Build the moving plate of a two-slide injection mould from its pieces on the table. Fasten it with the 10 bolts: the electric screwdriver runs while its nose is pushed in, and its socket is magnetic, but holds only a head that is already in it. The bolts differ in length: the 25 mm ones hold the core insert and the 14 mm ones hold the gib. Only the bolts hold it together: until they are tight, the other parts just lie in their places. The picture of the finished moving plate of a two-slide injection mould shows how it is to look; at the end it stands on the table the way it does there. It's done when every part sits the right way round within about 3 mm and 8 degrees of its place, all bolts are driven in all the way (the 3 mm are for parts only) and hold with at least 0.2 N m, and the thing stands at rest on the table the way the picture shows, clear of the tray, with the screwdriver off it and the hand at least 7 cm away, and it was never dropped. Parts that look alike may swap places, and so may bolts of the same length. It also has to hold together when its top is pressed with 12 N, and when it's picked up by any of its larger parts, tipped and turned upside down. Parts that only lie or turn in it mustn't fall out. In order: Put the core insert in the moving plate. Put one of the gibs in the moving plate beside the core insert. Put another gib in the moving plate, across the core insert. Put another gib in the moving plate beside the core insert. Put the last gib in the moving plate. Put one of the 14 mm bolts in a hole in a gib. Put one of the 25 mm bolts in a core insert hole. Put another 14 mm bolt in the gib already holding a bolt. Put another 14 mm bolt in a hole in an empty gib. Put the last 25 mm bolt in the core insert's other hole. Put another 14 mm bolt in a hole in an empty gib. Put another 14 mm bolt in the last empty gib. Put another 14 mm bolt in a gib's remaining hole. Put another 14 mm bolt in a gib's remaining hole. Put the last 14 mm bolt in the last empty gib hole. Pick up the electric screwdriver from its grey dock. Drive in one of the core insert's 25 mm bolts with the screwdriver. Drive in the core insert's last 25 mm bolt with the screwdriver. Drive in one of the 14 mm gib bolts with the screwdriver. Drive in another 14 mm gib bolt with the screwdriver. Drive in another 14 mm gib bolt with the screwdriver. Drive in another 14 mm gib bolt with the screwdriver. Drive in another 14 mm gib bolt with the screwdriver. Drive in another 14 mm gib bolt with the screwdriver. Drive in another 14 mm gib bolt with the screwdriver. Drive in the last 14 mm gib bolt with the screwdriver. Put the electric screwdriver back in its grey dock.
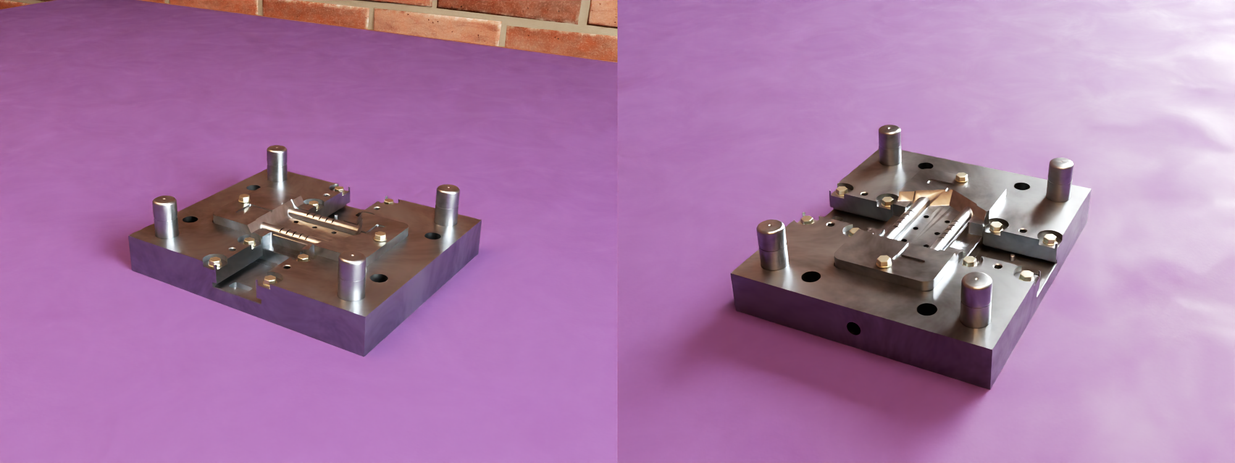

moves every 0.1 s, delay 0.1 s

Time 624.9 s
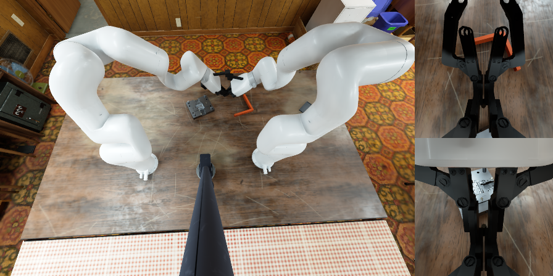C569 R531671383423564497496500600002e582559309 L527666382564577504506500400011e427567319

L500501500
hold
L500502500500500500489
hold
L500501500
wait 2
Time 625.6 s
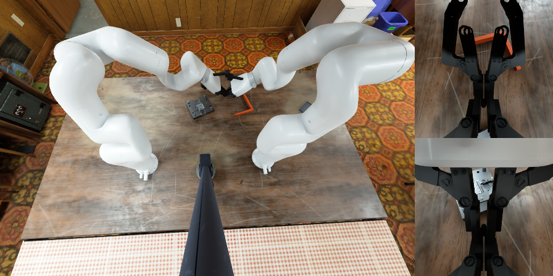C569 R531671383423564497496500600002e582559309 L527666382564577503506499400007e427567319

hold
hold
hold
hold
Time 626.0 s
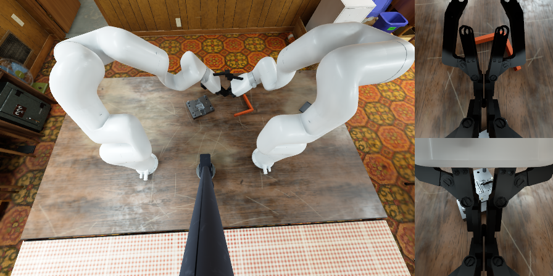C569 R531671383423564497496500600002e582559309 L527666382564577504506500400006e427567319

hold
hold
Le490504508
hold
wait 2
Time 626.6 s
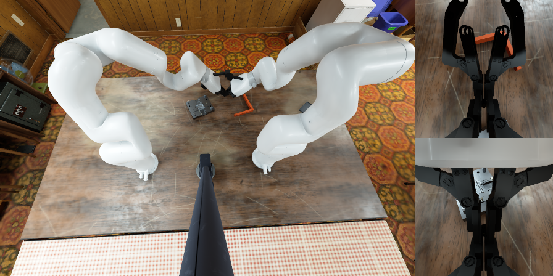C569 R531671383423564497496500600002e582559309 L527666382564577504506499400006e424568321

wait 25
R500500500500500500514
R500500500500500500503
hold
R501499499 L500499500
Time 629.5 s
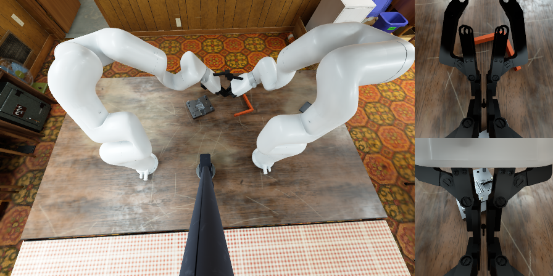C569 R532671383423564497496500600015e582559309 L527666382564577504506499400006e424568321

R502499500 L499498500
R505498501 L498497499
R508496501 L496496500
R513491501 L494495500
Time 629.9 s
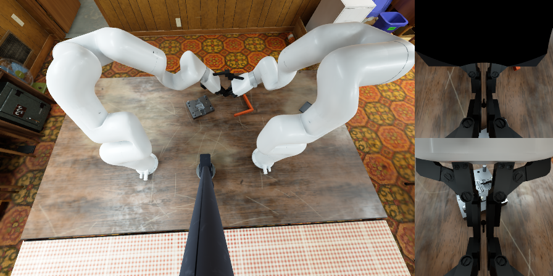C569 R533670383423564497496500600008e583558308 L526665382564577504506500400006e424567320

R518486501 L492496499
R524482499498500499500 L487498497500500502500
R530479497496501498510 L480502496500500503500
R538479496494503496500 L472505493500500505500
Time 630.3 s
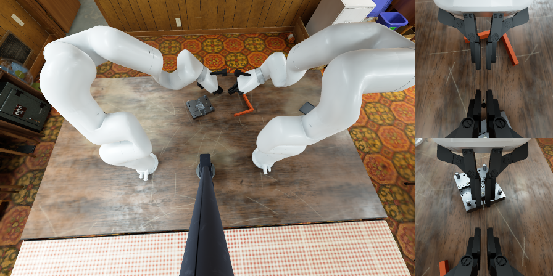C569 R543663382424565496497502600008e584557301 L520664381562578504506500400006e422565316

R543482494491504494500 L465508490499500507500
R548486492487506491500 L459510488499500508500
R551490489485508489500 L453513488499500509500
R553491488485509488500 L453513487499500509500
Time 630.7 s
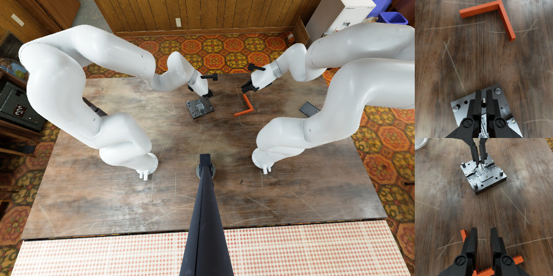C569 R563657379432573492508518598018e586557294 L503668376553585504507500400006e423560304

R553491487484509488500 L456512488499500509500
R553491489485509487500 L463513489500500507500
R554492488485510487500 L469513492500500506500
R553492488485510487500 L480513494499500504500
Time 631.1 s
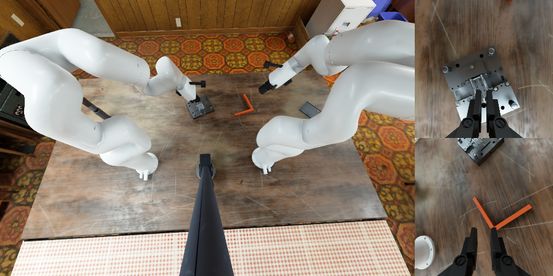C569 R585653374444581485526535590018e586556293 L487674372544590504507500400006e426558294

R556492487485511486500 L488512496499501503500
R554494487486511485500 L495511497
R552497487487511485500 L499507500
R550502488488511485500 L501505500
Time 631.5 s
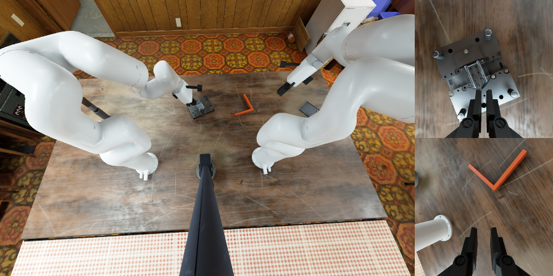C569 R608650368458588476549544576018e588557295 L483678371542591502506500400006e424558297

R550507488489511486500 L501503500501499500500
R550513488490511485500 L500502500
R549518488490511485500 L500501499500500500500
R548521490491511485500
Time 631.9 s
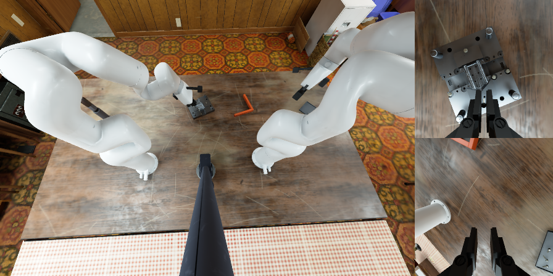C569 R629655363472591469569542559018e591557301 L484679370542591503507500400006e424558298

R550523489491511485500
R549524489492511484500
R549524489493511484500
R551524487493511484500
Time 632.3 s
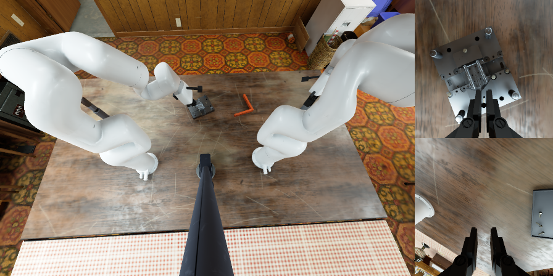C569 R650665358486591461586531541018e597560310 L484679370542591503507500400006e424558298

R550523487494510484500
R549523488495510483500e511510523
R546523489495510484500
R540522492496509485500
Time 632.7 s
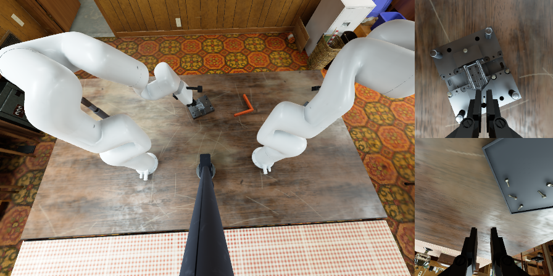C569 R671675353500589454596513525018e603565320 L484679370542591503507500400006e424558298

R534520492497507488500
R524518495498504491500
R515516496499503494500
R507512500
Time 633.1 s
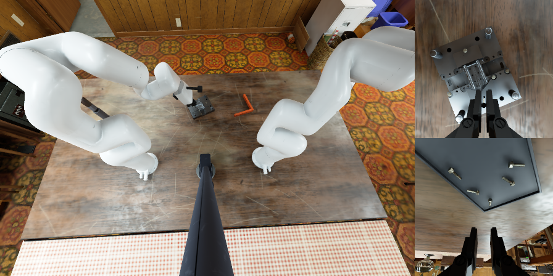C569 R682682350507587451599501516018e607569327 L484679370542591503507500400006e424558298

R502510500
R500505501
R499503501
R499502501
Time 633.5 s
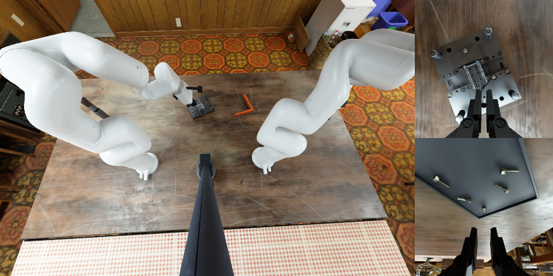C569 R682685350508587451599500516018e607571328 L484679370542591503507500400006e424558298

hold
hold
R500500500
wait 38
R500501500500500499491 L500501500
R500503500 L500503500
